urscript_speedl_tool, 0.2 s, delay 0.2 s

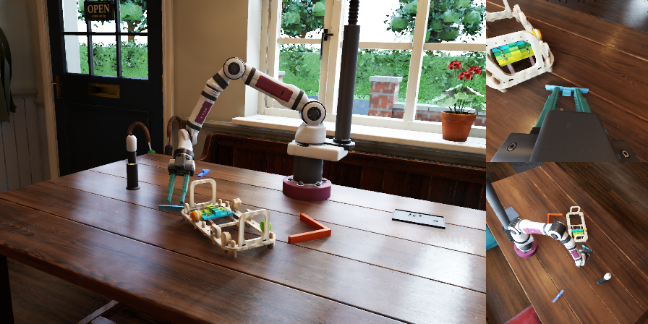R -195 441 1250, -6 67 -74, -100 0 8, 30. Camera 471, 1 24 97, 100 -3 0

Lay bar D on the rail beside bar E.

speedl(in_tool([-0.009, 0.000, 0.008, 0.02, 0.01, 0.01]), a=5)
rq_move(218)
